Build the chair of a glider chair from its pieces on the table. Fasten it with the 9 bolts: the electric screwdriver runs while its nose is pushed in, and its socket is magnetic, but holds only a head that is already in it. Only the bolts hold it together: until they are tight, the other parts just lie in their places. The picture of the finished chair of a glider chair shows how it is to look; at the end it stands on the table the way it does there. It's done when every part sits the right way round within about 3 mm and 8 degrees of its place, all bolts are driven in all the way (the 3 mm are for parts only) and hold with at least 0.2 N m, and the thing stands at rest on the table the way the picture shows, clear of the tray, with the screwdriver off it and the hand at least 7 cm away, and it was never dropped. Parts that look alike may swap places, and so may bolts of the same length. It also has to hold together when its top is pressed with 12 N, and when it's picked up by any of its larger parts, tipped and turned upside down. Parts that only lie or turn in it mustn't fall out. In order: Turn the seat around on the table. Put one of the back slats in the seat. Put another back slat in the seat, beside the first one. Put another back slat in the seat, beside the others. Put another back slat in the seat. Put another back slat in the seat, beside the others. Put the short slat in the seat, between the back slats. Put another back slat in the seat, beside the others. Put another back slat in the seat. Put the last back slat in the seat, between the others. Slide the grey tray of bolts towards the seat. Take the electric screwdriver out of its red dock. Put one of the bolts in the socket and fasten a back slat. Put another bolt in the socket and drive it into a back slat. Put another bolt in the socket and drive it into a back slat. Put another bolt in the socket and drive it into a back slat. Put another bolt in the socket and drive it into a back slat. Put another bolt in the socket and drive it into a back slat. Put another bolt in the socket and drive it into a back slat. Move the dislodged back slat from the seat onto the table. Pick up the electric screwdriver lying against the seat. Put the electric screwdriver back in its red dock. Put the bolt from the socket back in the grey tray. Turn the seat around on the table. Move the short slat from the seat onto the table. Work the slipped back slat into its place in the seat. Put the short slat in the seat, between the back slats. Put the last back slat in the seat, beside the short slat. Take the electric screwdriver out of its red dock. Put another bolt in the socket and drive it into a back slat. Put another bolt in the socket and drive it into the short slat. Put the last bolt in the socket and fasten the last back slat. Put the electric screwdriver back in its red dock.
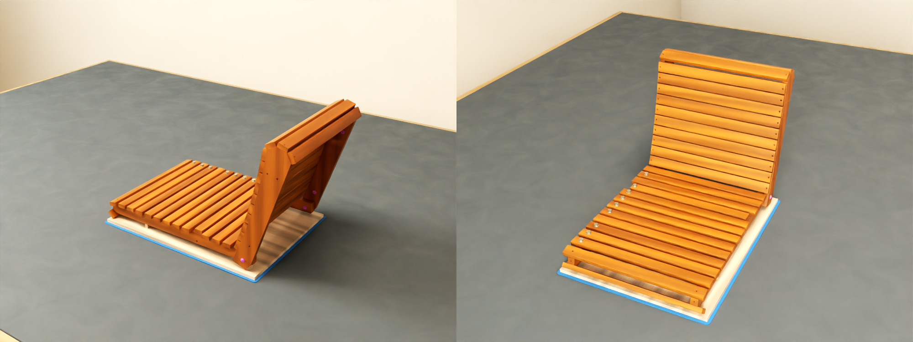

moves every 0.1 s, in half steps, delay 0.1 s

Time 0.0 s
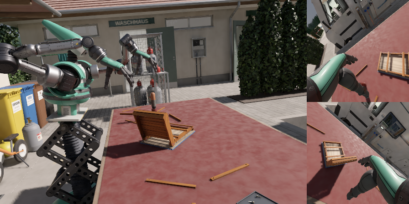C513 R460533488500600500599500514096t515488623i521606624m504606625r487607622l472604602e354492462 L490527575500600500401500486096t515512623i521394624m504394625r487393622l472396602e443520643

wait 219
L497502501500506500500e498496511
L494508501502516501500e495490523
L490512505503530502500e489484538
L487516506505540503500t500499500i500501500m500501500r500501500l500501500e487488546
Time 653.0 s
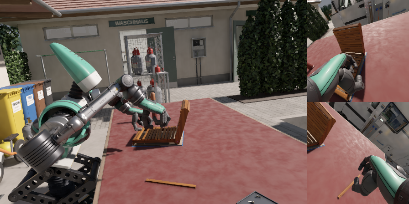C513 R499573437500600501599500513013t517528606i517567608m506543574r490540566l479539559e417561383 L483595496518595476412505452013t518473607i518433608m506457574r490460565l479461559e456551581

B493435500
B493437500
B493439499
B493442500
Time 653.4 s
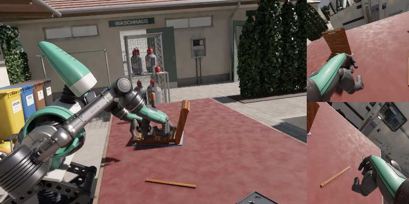C513 R500573411500600501599500513013t517528606i517567608m506543574r490540566l479539559e417561357 L484595470518595476412505452013t518473607i518433608m506457574r490460565l479461559e457551554

B494444500
B494448500
B494451499
B494455500
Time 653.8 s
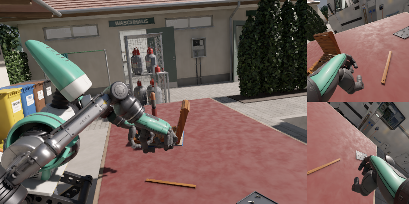C513 R501573388500600501599500513013t517528606i517567608m506543574r490540566l479539559e418561335 L484595447518595476412505452013t518473607i518433608m506457574r490460565l479461559e458551532

B495459500
B496464500
B497469500
B497474500
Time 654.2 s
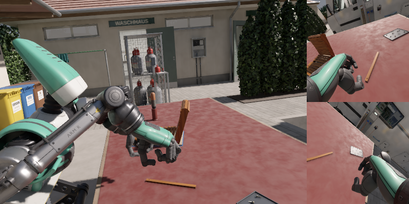C513 R501573371500600501599500512013t517528606i517567608m506543574r490540566l479539559e418561318 L484594430518595476412505452013t518473607i518433608m506457574r490460565l479461559e458551515

B497480500
B498485500
B499490500
hold
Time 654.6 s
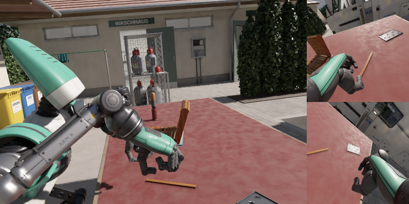C513 R501573362500600501599500513013t517528606i517567608m506543574r490540566l479539559e418561309 L484595421518595476412505452013t518473607i518433608m506457574r490460565l479461559e458551506

hold
hold
L499498502
hold
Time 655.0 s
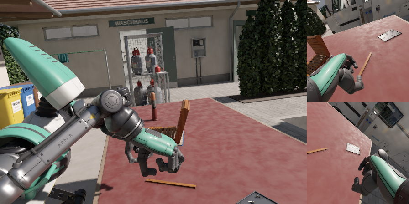C513 R501573362500600501599500513013t517528606i517567608m506543574r490540566l479539559e418561308 L485595420518595475412505452013t518473607i518433608m506457574r490460565l479461559e458551505

hold
hold
hold
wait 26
L500494500500498500500
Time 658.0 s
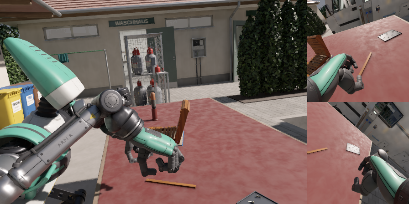C513 R501573361500600501599500513013t517528606i517567608m506543574r490540566l479539559e418561308 L485594420518595476412505452013t518473607i518433608m506457574r490460565l479461559e458551505

L504482501500496500500e495472497
L512470500498488499500e491452492
L524466504497476498500e489444481
L536474504496462499500e494458470
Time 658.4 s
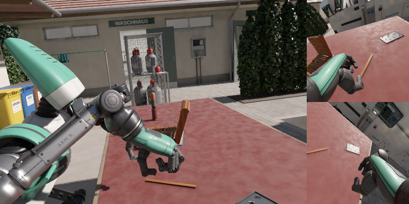C513 R501573361500600501599500513013t517528606i517567608m506543574r490540566l479539559e418561308 L487590421521595476417505445013t518473607i518433608m506457574r490460565l479461559e457544503

L549494506496452499500e498468456
Re500500500 L556518506494446498500e502482446
L561542506493444496500
L554554505493448496500
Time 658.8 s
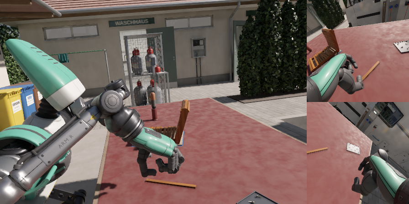C513 R501573361500600501599500513013t517528606i517567608m506543574r490540566l479539559e419562308 L497591422528594481437503422013t518473607i518433608m506457574r490460565l479461559e456540496

L543574504497456498500e521568457
L534574503497468498500e518578469
L522572503498478499500
L512558503498488499500e507556490
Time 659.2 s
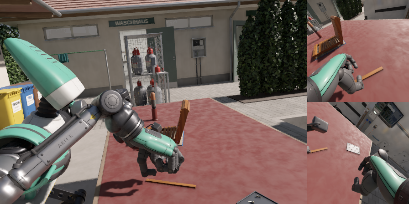C513 R501573361500600501599500513013t517528606i517567608m506543574r490540566l479539559e418561308 L506605423534593486461501408013t518473607i518433608m506457574r490460565l479461559e460551487

L502554501498494499500
L502544501e504544501
L503534499
L500524500e503526499
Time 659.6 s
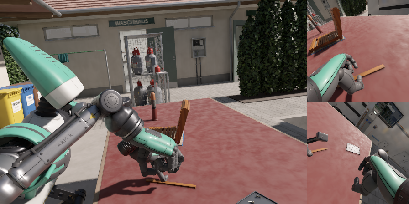C513 R501573361500600501599500513013t517528606i517567608m506543574r490540566l479539559e418561308 L507615423535593487465500406013t518473607i518433608m506457574r490460565l479461559e461560486

hold
hold
hold
hold
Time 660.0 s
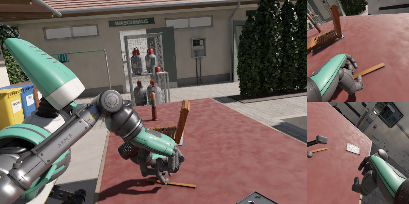C513 R501573361500600501599500512013t517528606i517567608m506543574r490540566l479539559e418561308 L507617423535593487465500406013t518473607i518433608m506457574r490460565l479461559e461564486

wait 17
L500500500
L500506500
L500510500500498500500e499520497
L500512500
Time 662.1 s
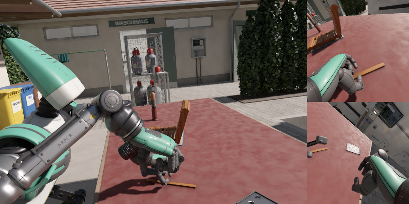C513 R501573361500600501599500513013t517528606i517567608m506543574r490540566l479539559e418561308 L507618423535593487465500406013t518473607i518433608m506457574r490460565l479461559e461564486

L500510500e498524499
L499510502
L499508502
L499508502
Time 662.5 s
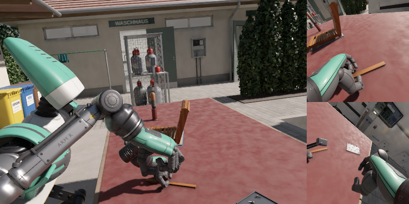C513 R501573361500600501599500513013t517528606i517567608m506543574r490540566l479539559e418561308 L507620423535593488466500406013t518473607i518433608m506457574r490460565l479461559e461568486

L500506500
L498506499
L498504499
hold
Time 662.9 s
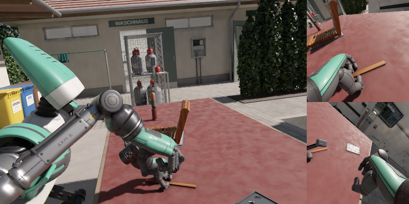C513 R501573361500600501599500513013t517528606i517567608m506543574r490540566l479539559e418561308 L506622423535593488466500406013t518473607i518433608m506457574r490460565l479461559e461569486

L500502500
L500502500
L500502500
L500502500
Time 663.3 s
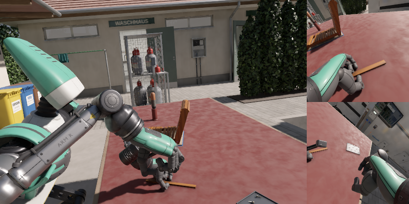C513 R501573361500600501599500513013t517528606i517567608m506543574r490540566l479539559e418561308 L507622423535593487466500406013t518473606i518433608m506457574r490460565l479461559e461569486

L500504500i499500500
L500500500
hold
Lt499500500
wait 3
L499498502
hold
L500496500t500498500i500503500
L500496500t501495500i501505500
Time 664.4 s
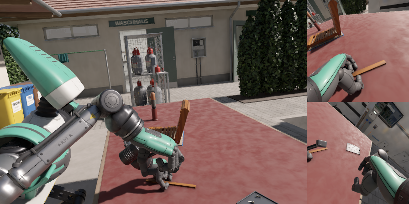C513 R501573361500600501599500513013t517528606i517567608m506543574r490540566l479539559e418561308 L506622423535593488466500406013t517472606i517433608m506457574r490460565l479461559e461569486

hold
Li500505500
Li500505500
Lt500499500i501505500
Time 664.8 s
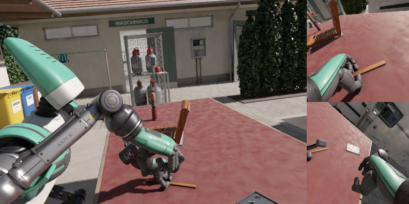C513 R501573361500600501599500513013t517528606i517567608m506543574r490540566l479539559e418561308 L507622423535593488466500406005t518468606i518439608m506457574r490460565l479461559e461569486

Lt500498500i501505500
Lt500497500i501505500
Lt500498500i500505500
Lt500499499i500502498
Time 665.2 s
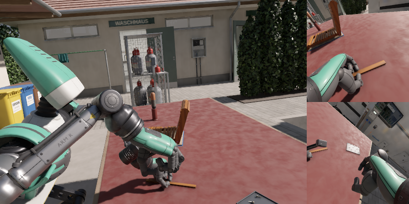C513 R501573361500600501599500513013t517528606i517567608m506543574r490540566l479539559e418561308 L507621423535593488466500406002t518467607i519443609m506457574r490460565l479461559e461569486

Lt500498498i500503497m500500497r500500498l500500498
Lr500500497
Lt500496498i501505498m500500497l500500497
Lm500500497r500500497
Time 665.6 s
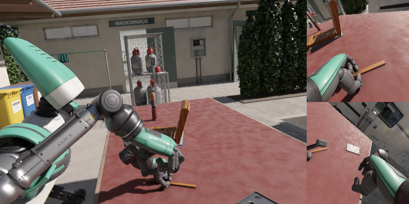C513 R501573361500600501599500513013t517528606i517567608m506543574r490540566l479539559e418561308 L507621423535593487466500406002t518466606i518443608m506457571r490460563l479460557e461569486

Lm500500497r500500497l500500498
Lm500500497l500500498
Lm500500497r499499498l500499498
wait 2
Lr500499499
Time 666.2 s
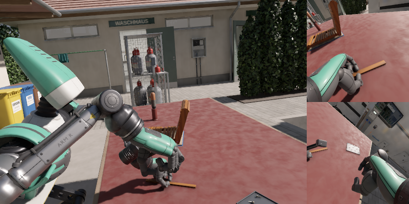C513 R501573361500600501599500513013t517528606i517567608m506543574r490540566l479539559e418561308 L507621423535593488466500406002t518466607i519443609m506456566r490459559l479459554e461569486

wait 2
L500496500
L500482500
L498466503500502500500
L494452520500508500500
L490450541500514500500
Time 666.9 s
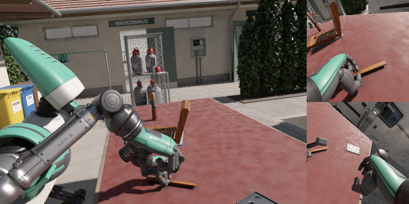C513 R501573361500600501599500513013t517528606i517567608m506543574r490540566l479539559e418561308 L506618423535593487466500406002t518466607i519443609m506456566r490459559l479459554e461568486

L486456569502524501500e494470594
L480466589502530501500
L476478602502534501500
L474486605502536501500e452482636
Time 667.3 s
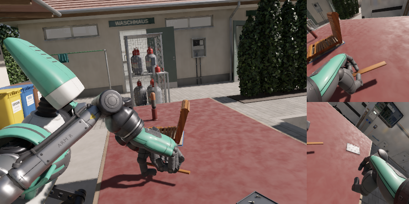C513 R501573361500600501599500513013t517528606i517567608m506543574r490540566l479539559e418561308 L504610435533593483452501412002t518466607i519443609m506456566r490459559l479459554e460563503

L475490603502536501500
L474490602502536501500
L475492601503536502500e407494623
L475490603503536502500
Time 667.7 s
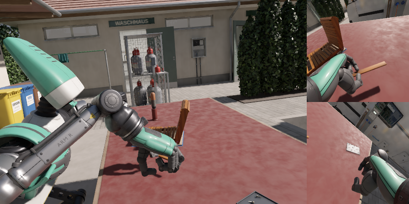C513 R501573361500600501599500513013t517528606i517567608m506543574r490540566l479539559e418561308 L499608455527593476432501427002t518466607i519443609m506456566r490459559l479459554e448560531

L474490605502534501500
L473492607502534501500
L475490603502536501500
L478488603502536501500
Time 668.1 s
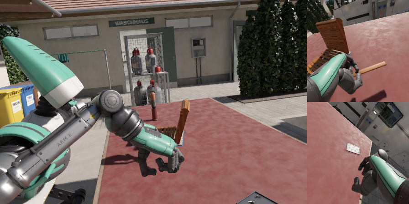C513 R501573361500600501599500513013t517528606i517567608m506543574r490540566l479539559e418560308 L493606476520594472416502446002t518466607i519443609m506456566r490459559l479459554e424561552

L478490603502536501500
L477490604502536501500
L477490604502536501500
L477490604502536501500
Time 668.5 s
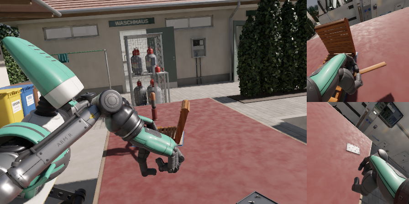C513 R501573361500600501599500513013t517528606i517567608m506543574r490540566l479539559e418560308 L488604496512594469405501468002t518466607i519443609m506456566r490459559l479459554e396563562

L476490602502538501500e418512497
L477492597502536501500
L479494591502534501500
L481494583503532499500
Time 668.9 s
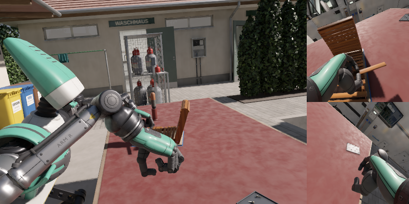C513 R501573361500600501599500512013t517528606i517567608m506543574r490540566l479539559e418561308 L483602519502595468400501495002t518466607i519443609m506456566r490459559l479459554e376565561

L482504574502528501500
L484512564502524501500
L488522547502518501500
L494526532500512500500
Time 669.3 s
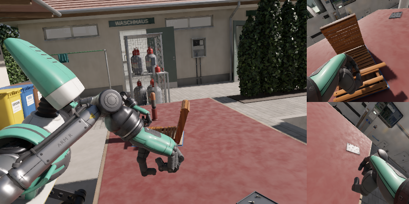C513 R501573361500600501599500513013t517528606i517567608m506543574r490540566l479539559e418561308 L480603532497595469401500512002t518466607i519443609m506456566r490459559l479459554e374565561

L496528517
L497524505
L497514501
Le500508500
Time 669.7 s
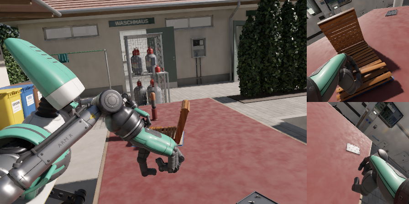C513 R501573361500600501599500513013t517528606i517567608m506543574r490540566l479539559e418561308 L479608536495595469402500517002t518466607i519443609m506456566r490459559l479459554e374565561

Re498496499 L500500500
Le502506501
Re496492499
hold
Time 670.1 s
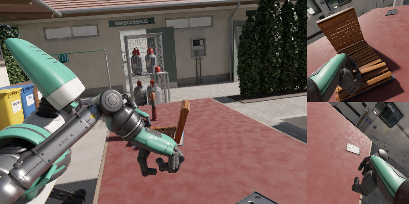C513 R501572361500600501599500513013t517528606i517567608m506543574r490540566l479539559e418561308 L479608536495595469402501517002t518466607i519443609m506456566r490459559l479459554e373565561

hold
hold
hold
hold
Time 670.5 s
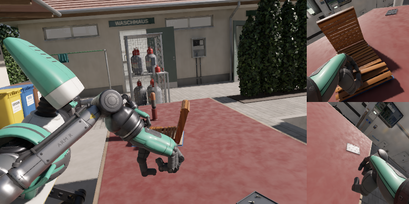C513 R501573361500600501599500513013t517528606i517567608m506543574r490540566l479539559e418561308 L479609536495595469402500517002t518466607i519443609m506456566r490459559l479459554e374565561

hold
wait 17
Lt501497499
hold
hold
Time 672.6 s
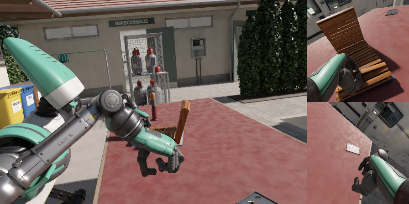C513 R501573361500600501599500513013t517528606i517567608m506543574r490540566l479539559e418561308 L479609536495595469401500517002t518466607i519443609m506456566r490459559l479459554e374565561

Lt500496498
hold
L500500500e500508500
Re500500500 L501504503493496500500
